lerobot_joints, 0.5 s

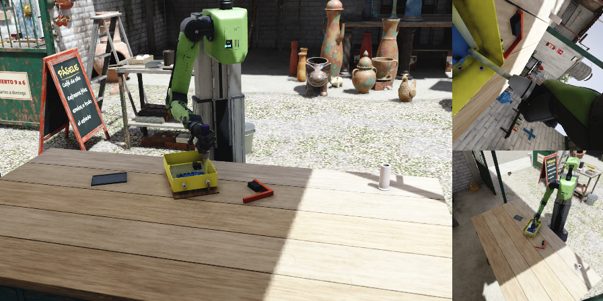R joints -3 18 95 -8 -74, 582 -312 955, 79 -61 -6, 61 79 -8, 0, tips 37 65 102, 20 34 73, 6 33 72, -9 30 66. Torso joints 793. Base. Camera 2179 -751 1590, -88 30 -37, 34 94 -3
{"j1.pos": -3.0, "j2.pos": 17.6, "j3.pos": 95.0, "j4.pos": -8.1, "j5.pos": -74.0, "grip.pos": 0, "thumb_x.pos": 36.6, "thumb_y.pos": 65.3, "thumb_z.pos": 101.9, "index_x.pos": 19.5, "index_y.pos": 34.4, "index_z.pos": 72.6, "middle_x.pos": 5.6, "middle_y.pos": 33.2, "middle_z.pos": 71.5, "ring_x.pos": -8.7, "ring_y.pos": 29.9, "ring_z.pos": 65.6, "t1.pos": 792.7, "forward.pos": 0.0, "left.pos": 0.0, "turn_left.pos": 0.0}

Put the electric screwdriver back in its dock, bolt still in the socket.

{"j1.pos": -3.0, "j2.pos": 17.6, "j3.pos": 94.9, "j4.pos": -8.1, "j5.pos": -74.0, "grip.pos": 0, "thumb_x.pos": 33.6, "thumb_y.pos": 72.1, "thumb_z.pos": 97.9, "index_x.pos": 22.0, "index_y.pos": 44.4, "index_z.pos": 53.6, "middle_x.pos": 5.2, "middle_y.pos": 45.2, "middle_z.pos": 56.5, "ring_x.pos": -10.0, "ring_y.pos": 43.1, "ring_z.pos": 52.9, "t1.pos": 792.6, "forward.pos": -0.1, "left.pos": 0.0, "turn_left.pos": 0.0}
